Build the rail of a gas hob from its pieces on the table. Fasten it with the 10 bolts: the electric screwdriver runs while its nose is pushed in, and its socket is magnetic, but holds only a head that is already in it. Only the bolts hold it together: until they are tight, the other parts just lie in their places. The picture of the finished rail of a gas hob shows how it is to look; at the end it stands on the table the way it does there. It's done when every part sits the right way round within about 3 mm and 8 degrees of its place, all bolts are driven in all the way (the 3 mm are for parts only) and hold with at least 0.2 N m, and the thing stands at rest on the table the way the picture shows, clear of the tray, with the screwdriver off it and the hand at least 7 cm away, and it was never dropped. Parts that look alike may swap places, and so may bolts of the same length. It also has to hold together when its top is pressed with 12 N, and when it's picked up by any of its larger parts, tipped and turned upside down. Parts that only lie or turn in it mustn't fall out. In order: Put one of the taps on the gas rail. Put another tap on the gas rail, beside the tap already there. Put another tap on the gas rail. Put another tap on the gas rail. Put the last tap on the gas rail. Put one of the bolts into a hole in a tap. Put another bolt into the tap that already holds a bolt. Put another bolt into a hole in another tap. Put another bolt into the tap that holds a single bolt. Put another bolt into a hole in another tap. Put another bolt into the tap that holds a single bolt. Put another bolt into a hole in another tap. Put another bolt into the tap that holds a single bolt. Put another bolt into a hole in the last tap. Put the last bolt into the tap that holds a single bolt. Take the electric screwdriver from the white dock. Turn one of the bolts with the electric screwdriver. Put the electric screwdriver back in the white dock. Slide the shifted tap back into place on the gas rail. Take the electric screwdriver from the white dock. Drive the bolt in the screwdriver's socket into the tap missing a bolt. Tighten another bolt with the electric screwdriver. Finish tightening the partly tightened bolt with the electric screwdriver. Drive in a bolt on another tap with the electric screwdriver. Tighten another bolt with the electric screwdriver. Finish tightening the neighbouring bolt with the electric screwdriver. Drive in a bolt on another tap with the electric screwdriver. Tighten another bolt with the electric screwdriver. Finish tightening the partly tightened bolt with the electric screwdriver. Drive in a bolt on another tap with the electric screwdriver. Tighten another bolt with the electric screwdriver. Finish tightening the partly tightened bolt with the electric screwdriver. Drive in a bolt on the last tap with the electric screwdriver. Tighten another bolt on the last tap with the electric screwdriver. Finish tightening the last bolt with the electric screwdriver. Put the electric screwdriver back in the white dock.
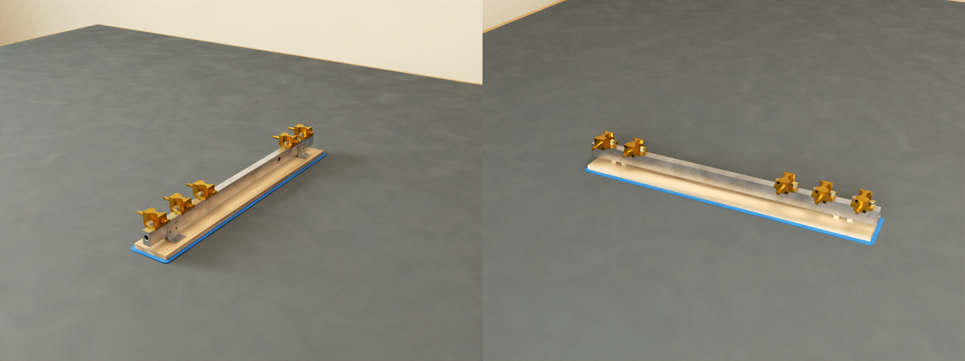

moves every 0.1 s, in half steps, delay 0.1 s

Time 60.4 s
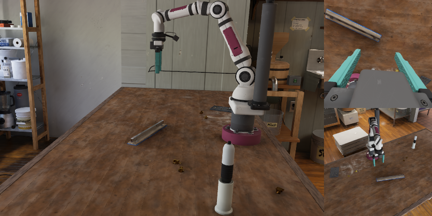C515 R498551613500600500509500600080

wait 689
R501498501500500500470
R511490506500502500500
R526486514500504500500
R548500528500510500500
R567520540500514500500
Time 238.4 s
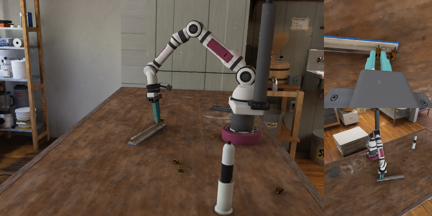C515 R499611604515599494542499591011

hold
R507504501501500501500
R506504500503500503500
R506504500503500506500
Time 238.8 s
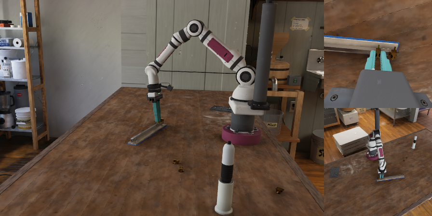C515 R499611604512599494542500591011

R504504499503500506500
R503504497503500503500
hold
R501504499499500499500
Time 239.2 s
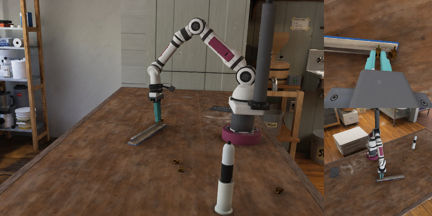C515 R500611604509600497542499591011

hold
hold
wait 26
R500502500499500496500
R497500500494500489500
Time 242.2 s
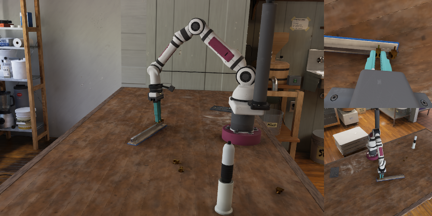C515 R500611604509599496542500591011

R496500501493500485500
R496500501496500487500
R500502500497500492500
R501502499
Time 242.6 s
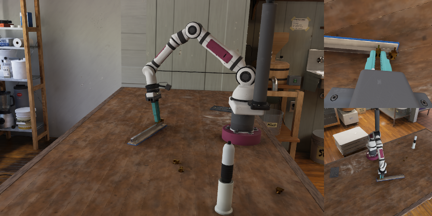C515 R499611604518598492542499591011

R501502499499500499500
R504502499
R504504499500500503500
R506504500501500504500
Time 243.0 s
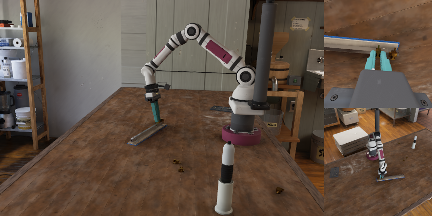C515 R499611604520598491542500591011

R506504500503500503500
R506504500501500501500
R503504500501500501500
R504504499
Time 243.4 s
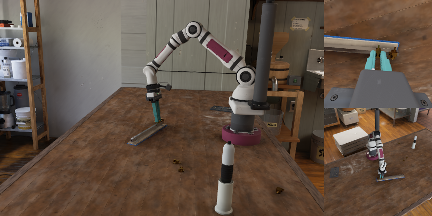C515 R499611604516598493542500591011

R503504497
R501504496500500500500
hold
R501504496
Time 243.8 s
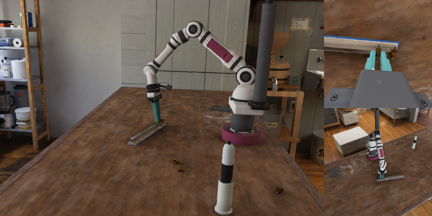C515 R499611604516599493542499591011

R501504496500500503500
R503504497
hold
R503504500499500501500
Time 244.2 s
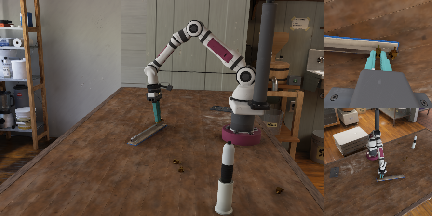C515 R499611604514599494542499591011

R506504500500500503500
R506504500503500506500
R504504499503500506500
R503504497503500503500
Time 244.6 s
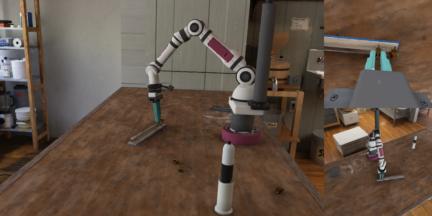C515 R500611604511599495542500591011

R500504497501500501500
R501502499
R500502500
hold
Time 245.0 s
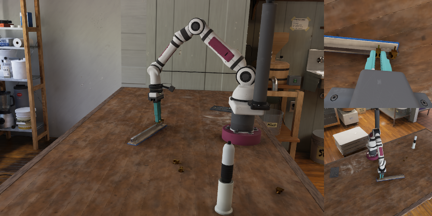C515 R500611604509600496542500591011

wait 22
R500502500500500500509
hold
R499502499
hold
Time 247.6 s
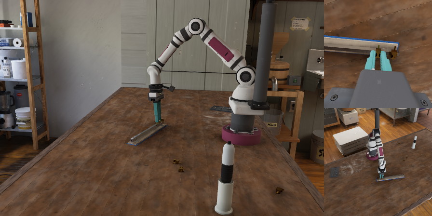C515 R500611604509600496542500591011

hold
hold
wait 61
R499502499500500500518
hold
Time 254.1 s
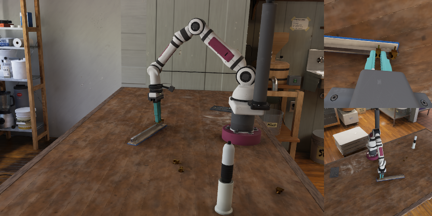C515 R500611604509599496542499591011

hold
hold
R500492500
R500476500
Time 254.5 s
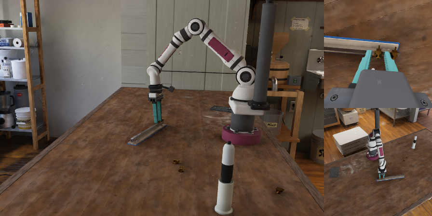C515 R499611603509599496542499591029

R503464497500500500521
R507462484500498500500
R512464465500494500500
R520466436500486500500
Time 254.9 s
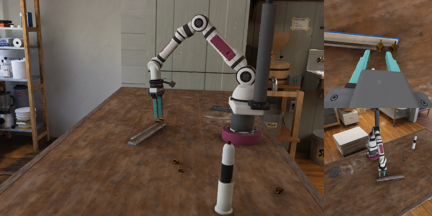C515 R500604601509600497541499591043

R524468412499478501500
R529476399500472503500
R533484395499466501500
R534490394499464501500
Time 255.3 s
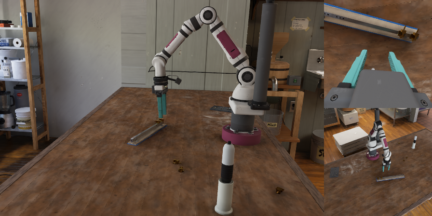C515 R505598583507600499525499597050

R533494395499462501500
R527498395499460501500
R523500394497458503500
R520500391496458501500
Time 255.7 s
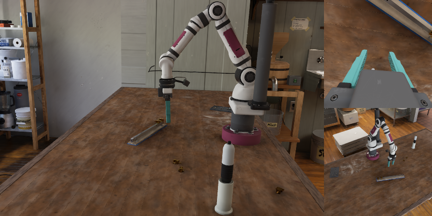C515 R511597561505600502497498600050

R516502390496460501500
R514508388496460501500
R514512385496462501500
R514512385496464501500
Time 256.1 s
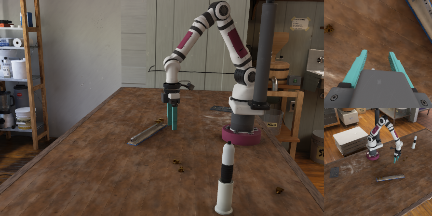C515 R514598538503600503468498595050

R513512387494466503500
R512516397494472503500
R510520409496478501500
R509520425497484500500
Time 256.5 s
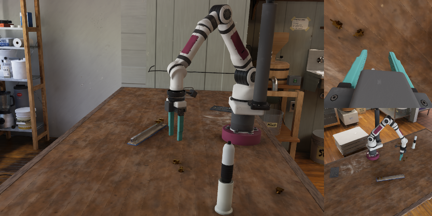C515 R517601516501600502448498586050

R506520439497490500500
R504520456
R501518473
R498510487
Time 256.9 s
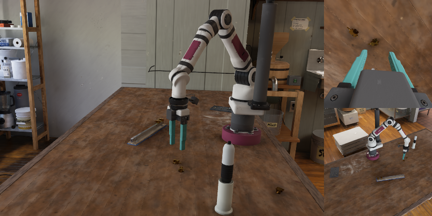C515 R518605505501600502443499582050

hold
hold
hold
hold
hold
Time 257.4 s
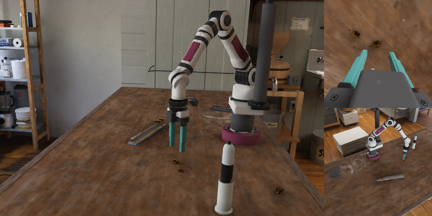C515 R518605504501600501443499582050

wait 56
R500500500500496500476
R500502497500474500500
R500504497500448500500
R500506497500434500500
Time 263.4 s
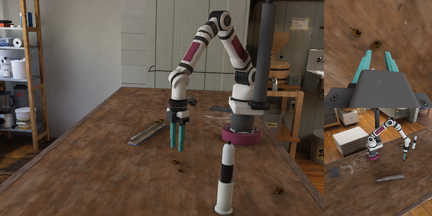C515 R518606504500600501433499574026

R499506499500430500500
R499506499500430500500
R500506497500430500500
R500506497500430500500
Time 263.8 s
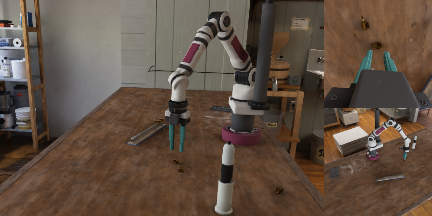C515 R517607503500600501405500533026

R500506497500430500500
R499504499499430499500
R497504497499428499500
R497506497499428501500
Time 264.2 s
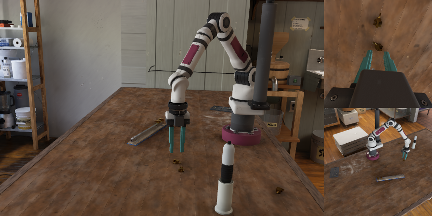C515 R518608502501600500402501482026

R500506497499430501500
R499508499500430500500
R499508499500430500500
R499512499500440500500
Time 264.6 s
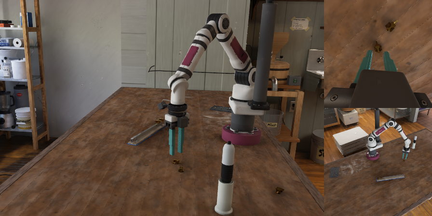C515 R518610502501600500424501435026

R500514497500454500500
R500510497499474501500
R500504500499490501500
R500500500500498500500
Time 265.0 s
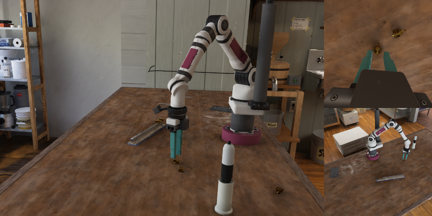C515 R518612501500600500445500416026

R500500500
hold
hold
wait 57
R501506501
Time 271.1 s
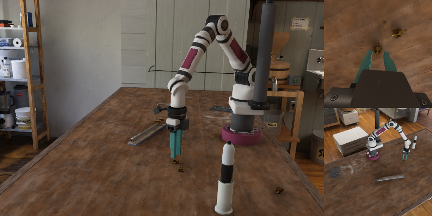C515 R518612501501600500445500416026

R501516501500504500500
R501520501500506500500
R500518500
R500514500500502500500
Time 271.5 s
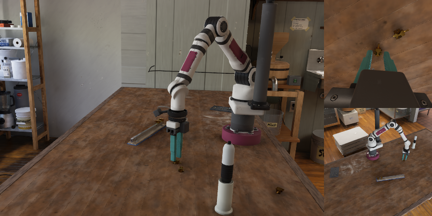C515 R518615501501600500443500418026

R500510500500502500500
R500506500
hold
hold
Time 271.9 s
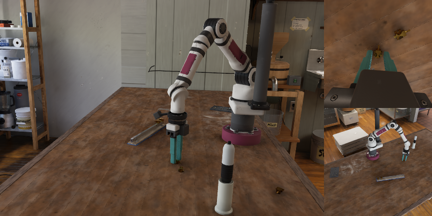C515 R518617502501600500442501418026

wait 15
R500500500500502500474
hold
R500500500500500500500
hold
hold
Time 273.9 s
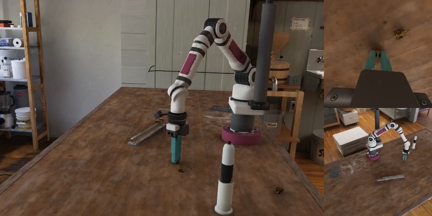C515 R518617502501600500442500419011

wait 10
R499498501
R496482507500504500500
R493464516500512500500
R483458531500534500500
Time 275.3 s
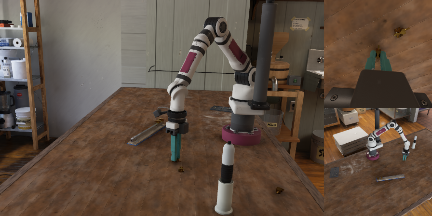C515 R517614502500600500440500420011

R475460548500558500500
R471468553501570499500
R469476551503574500500
R469482551503574500500
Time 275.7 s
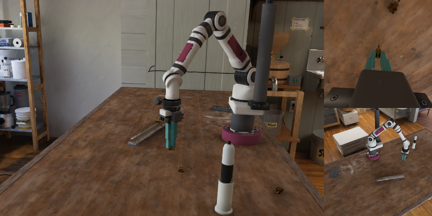C515 R512607512501600499413500450011

R470484554501574499500
R471486553501574499500
R471486550503576500500
R472488548501576501500
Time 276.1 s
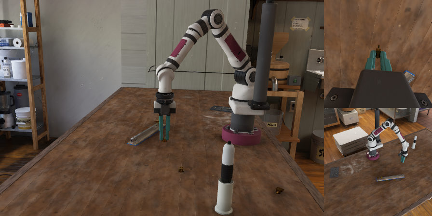C515 R506603523501600499400501502011

R472490548501574501500
R471492550501572499500
R471494550501574499500
R471496550501574501500
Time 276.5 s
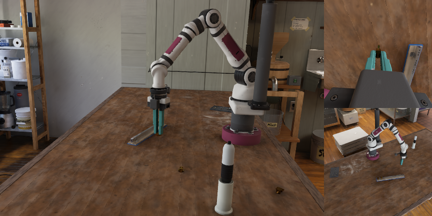C515 R499601534501600500416501554011

R472496548501574501500
R472496548503574500500
R472498551501574499500
R471500553500574500500
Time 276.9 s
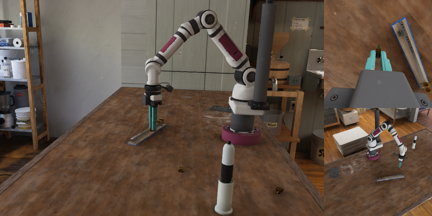C515 R494600544501600500456500590011

R470502554501574501500
R468504556501574501500
R468506556501572501500
R468512556501566501500
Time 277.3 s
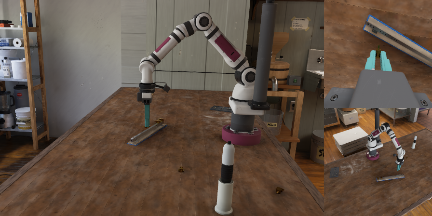C515 R487601556501600500509500600011

R469514551501556501500
R479518538501534501500
R488520524501514501500
R494514511500504500500
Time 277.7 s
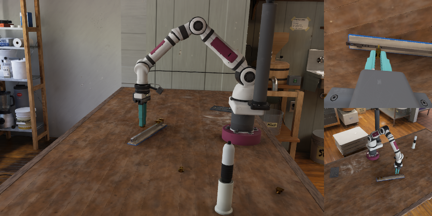C515 R482604566501600500541499591011

hold
hold
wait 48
R500502500
R499512499
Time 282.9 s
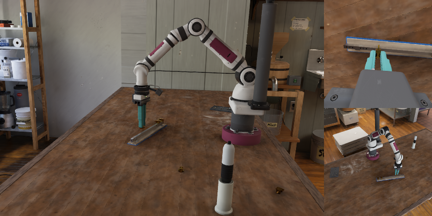C515 R482605566501600500542500591011

R499520499501500501500
R499520499
R499516499
R499512499
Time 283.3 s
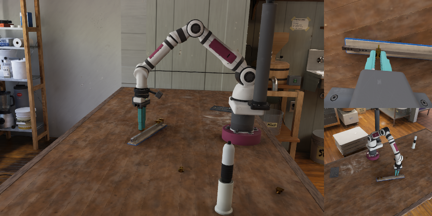C515 R482609566501600501542499591011

R500510500
R500506500
hold
hold
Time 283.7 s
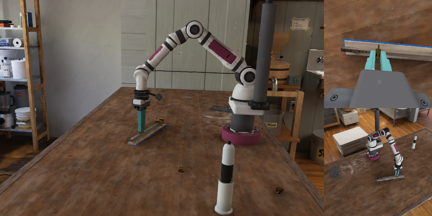C515 R482610566501600501542499591011

R500506500
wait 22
R499504501499500499500
R499502501496500493500
R497500503493500487500
R497502500496500487500
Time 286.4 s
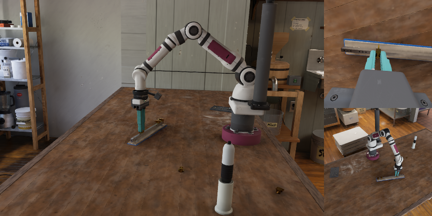C515 R481610566504600498542500591011

R497504500497500492500
R500504500497500494500
R501504499
hold
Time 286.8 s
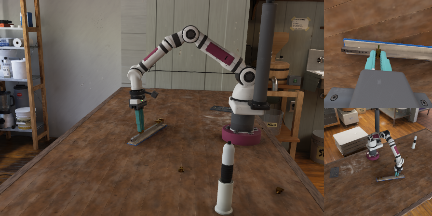C515 R481611566511599495542500591011

R503504497501500501500
R504504499501500504500
R506504500501500504500
R506504500500500503500
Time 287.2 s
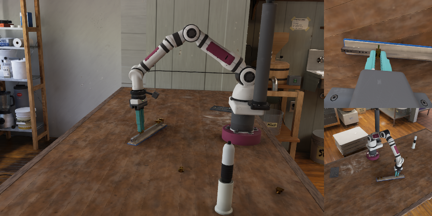C515 R481610566507600497542500591011

R506504500501500501500
R504504499
R503504497501500499500
hold
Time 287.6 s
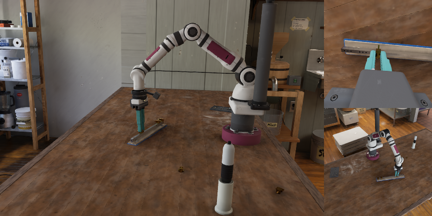C515 R481610566506600498542500591011

R503504494
R503504494499500501500
hold
R503504497500502503500
